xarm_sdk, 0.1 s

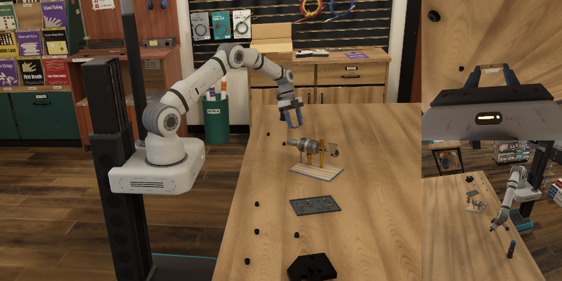R 537 491 62, 23 -29 -93, 78 63 0, 51. Base. Camera 558 -1391 758, -21 90 -38, 98 20 -7
arm.set_servo_cartesian([536.9, 490.5, 62.0, -179.9, 21.9, 129.2])
arm.set_gripper_position(390)
base.move(0.0, 0.0, 0.0)

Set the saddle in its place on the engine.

arm.set_servo_cartesian([538.1, 474.1, 82.2, -179.8, 14.7, 145.8])
arm.set_gripper_position(314)
